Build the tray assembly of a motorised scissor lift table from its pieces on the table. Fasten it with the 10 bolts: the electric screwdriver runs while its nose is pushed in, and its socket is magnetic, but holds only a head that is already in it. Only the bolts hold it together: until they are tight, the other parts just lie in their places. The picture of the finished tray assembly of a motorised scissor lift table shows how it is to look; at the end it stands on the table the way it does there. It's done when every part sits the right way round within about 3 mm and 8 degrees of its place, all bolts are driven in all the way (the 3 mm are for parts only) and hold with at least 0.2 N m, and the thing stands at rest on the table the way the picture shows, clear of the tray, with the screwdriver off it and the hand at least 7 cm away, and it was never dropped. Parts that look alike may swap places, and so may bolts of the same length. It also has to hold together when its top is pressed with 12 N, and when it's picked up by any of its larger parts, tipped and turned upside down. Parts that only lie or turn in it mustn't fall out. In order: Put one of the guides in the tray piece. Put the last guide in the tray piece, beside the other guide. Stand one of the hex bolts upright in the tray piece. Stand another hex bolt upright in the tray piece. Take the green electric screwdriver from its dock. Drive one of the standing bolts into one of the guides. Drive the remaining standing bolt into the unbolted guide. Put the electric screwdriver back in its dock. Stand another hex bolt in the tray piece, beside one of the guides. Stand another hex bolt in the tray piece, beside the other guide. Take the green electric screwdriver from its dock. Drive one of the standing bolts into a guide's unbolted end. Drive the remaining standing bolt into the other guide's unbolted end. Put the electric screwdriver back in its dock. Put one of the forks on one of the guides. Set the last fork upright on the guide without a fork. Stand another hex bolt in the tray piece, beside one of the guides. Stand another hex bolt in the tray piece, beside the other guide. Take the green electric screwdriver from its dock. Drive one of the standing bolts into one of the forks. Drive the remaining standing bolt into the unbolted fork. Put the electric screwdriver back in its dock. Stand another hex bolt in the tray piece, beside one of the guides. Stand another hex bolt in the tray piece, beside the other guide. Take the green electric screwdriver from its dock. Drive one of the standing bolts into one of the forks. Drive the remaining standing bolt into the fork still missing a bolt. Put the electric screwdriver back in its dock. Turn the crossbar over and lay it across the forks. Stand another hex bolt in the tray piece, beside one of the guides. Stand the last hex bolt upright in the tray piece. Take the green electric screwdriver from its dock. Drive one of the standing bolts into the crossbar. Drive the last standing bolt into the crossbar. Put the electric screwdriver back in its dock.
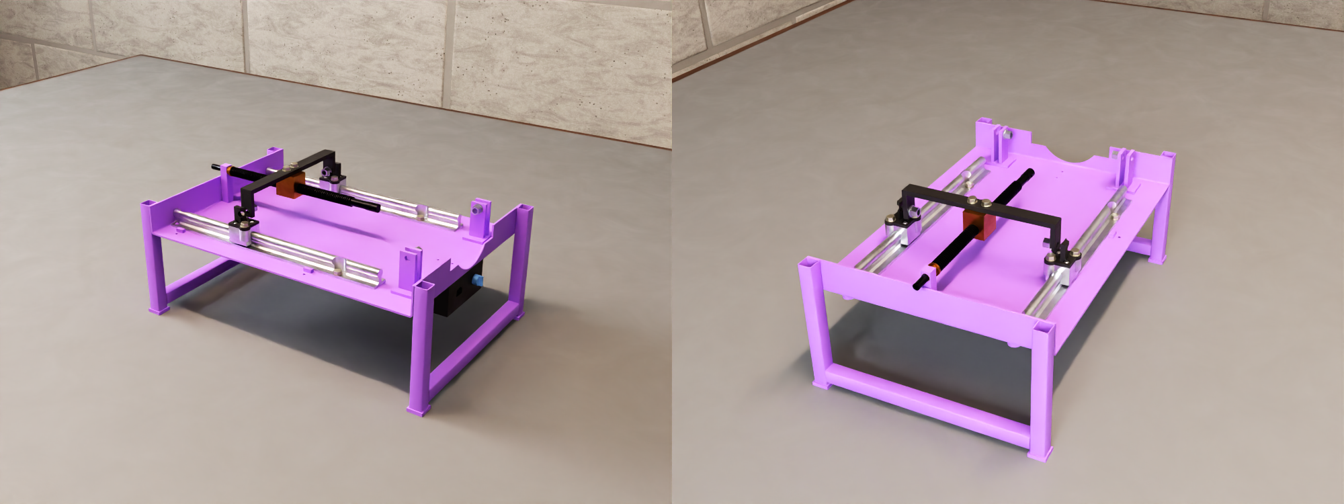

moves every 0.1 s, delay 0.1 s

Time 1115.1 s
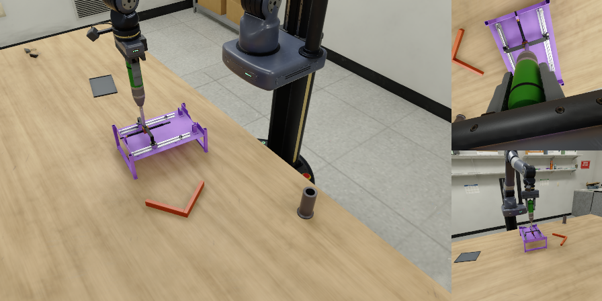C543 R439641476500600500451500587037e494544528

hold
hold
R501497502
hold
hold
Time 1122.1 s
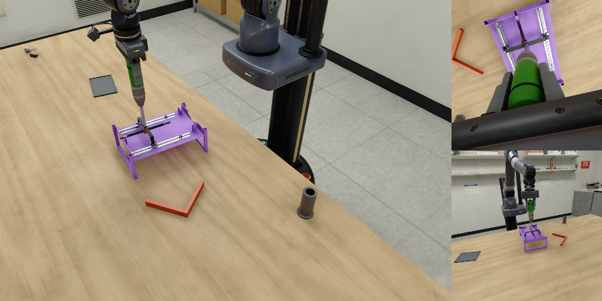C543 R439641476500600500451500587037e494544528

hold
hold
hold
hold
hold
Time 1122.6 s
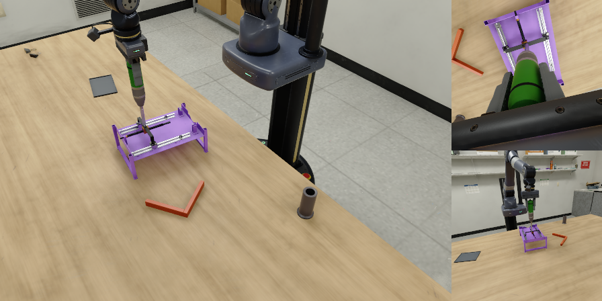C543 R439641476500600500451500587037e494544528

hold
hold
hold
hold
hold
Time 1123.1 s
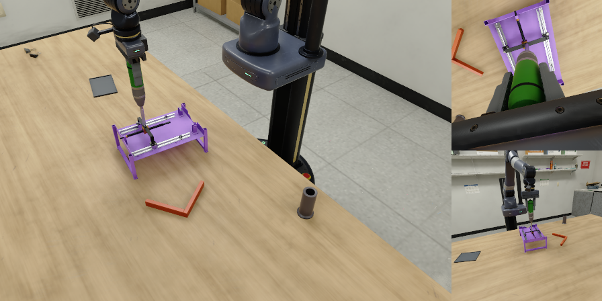C543 R439641476500600500451500587037e494544528

hold
hold
hold
hold
hold
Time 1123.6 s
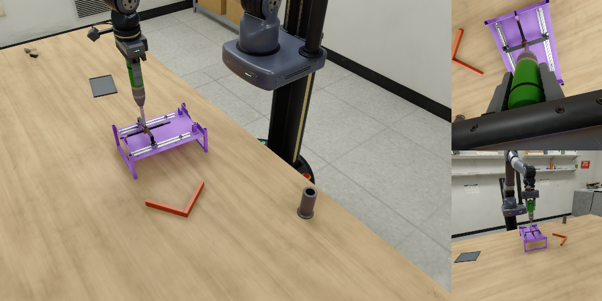C543 R439641476500600500451500587037e494544528

hold
hold
hold
hold
hold
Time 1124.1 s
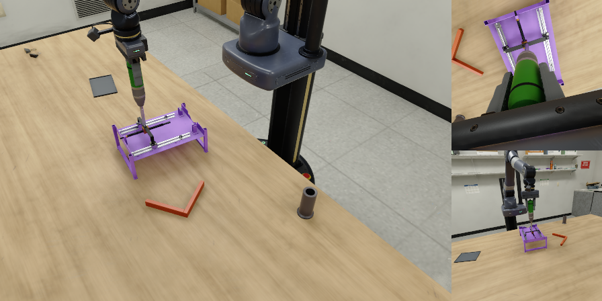C543 R439641476500600500451500587037e494544528

hold
hold
hold
hold
hold
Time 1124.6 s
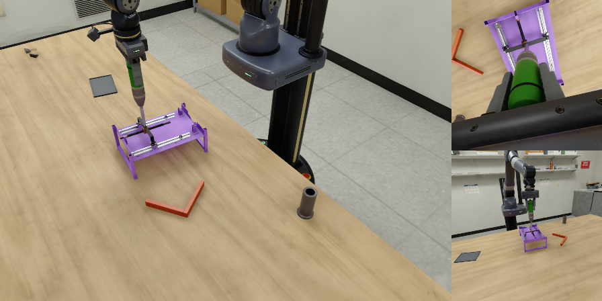C543 R439641476500600500451500587037e494544528

R500500501
hold
R501502502
R501503502
hold
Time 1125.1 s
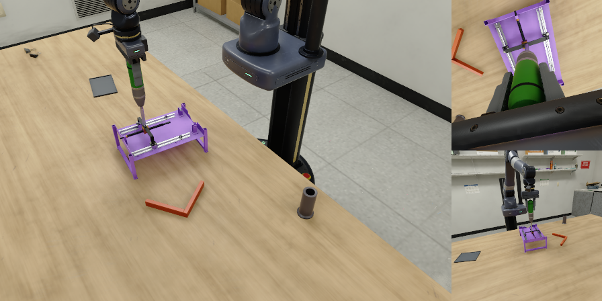C543 R439642476500600500451500587037e494544528

R501502501500500499500
hold
hold
R501502501
R501503501
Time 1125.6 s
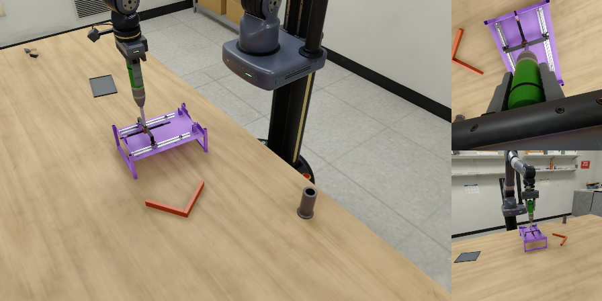C543 R439642476500600500451500587037e494544528

hold
hold
hold
R501502502
hold
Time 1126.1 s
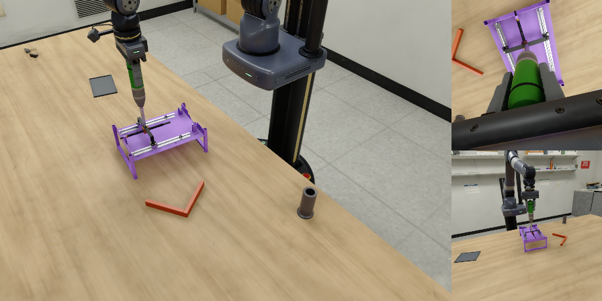C543 R439642476500600500451500587037e494544528

R501502501
hold
R501503501
hold
hold
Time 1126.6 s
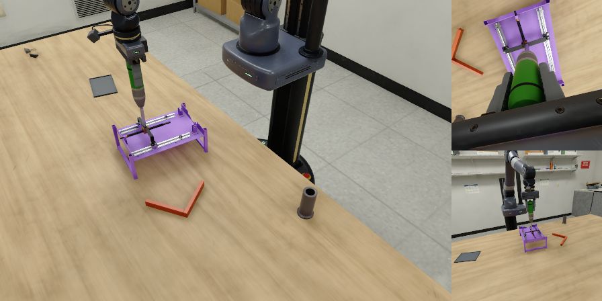C543 R439642476500600500451500587037e494544528

hold
hold
hold
hold
R501503501
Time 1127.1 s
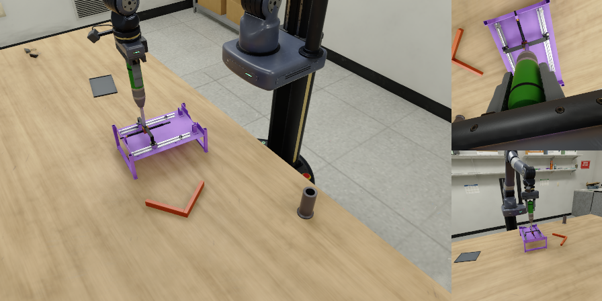C543 R439643476500600500451500587037e494544528

hold
hold
hold
hold
R502502501
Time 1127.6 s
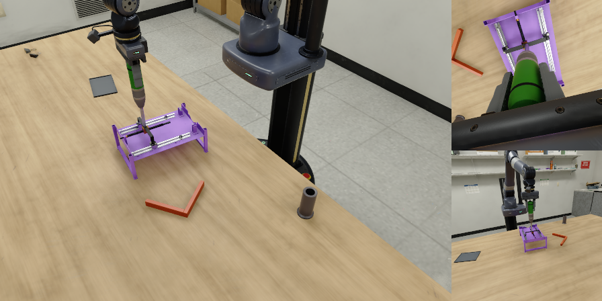C543 R439643476500600500451500587037e494544528

hold
hold
R501503501
hold
hold
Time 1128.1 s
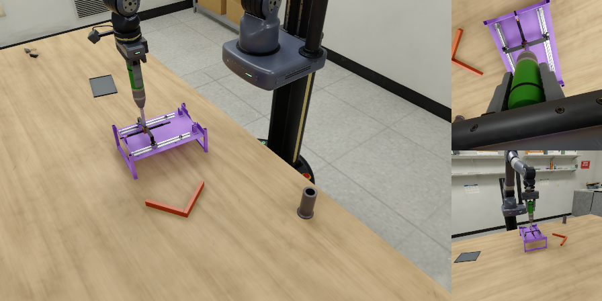C543 R439643476500600500451500587037e494544528

hold
hold
hold
hold
R502503501
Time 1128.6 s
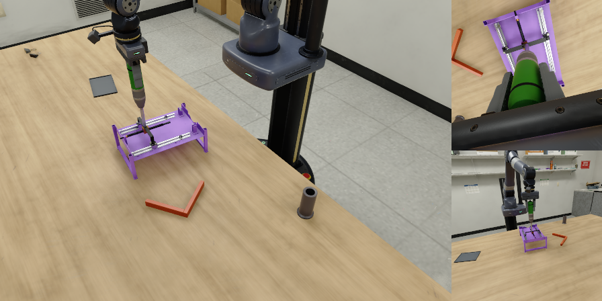C543 R439643476500600500451500587037e494544528

hold
hold
R501502501
hold
hold
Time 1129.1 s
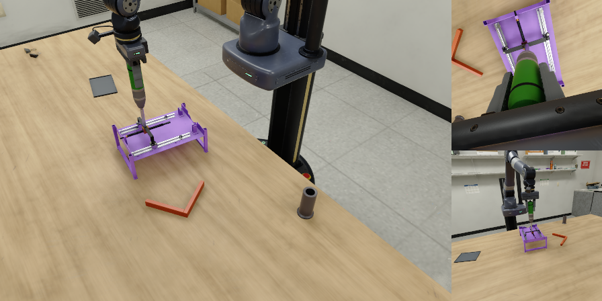C543 R439643476500600500451500587037e494544527

hold
hold
hold
hold
R501499501500497500500
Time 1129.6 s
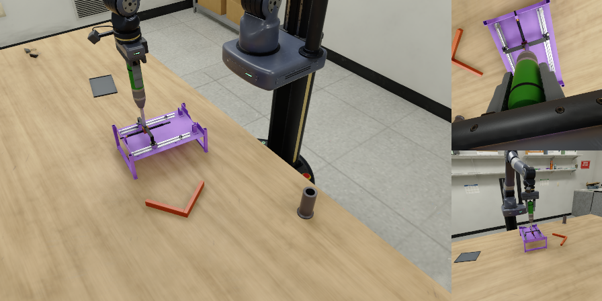C543 R439643476500600500451500587037e494544527

R501496501500495500500
R501495501500496499500
R501494501
hold
R501495501
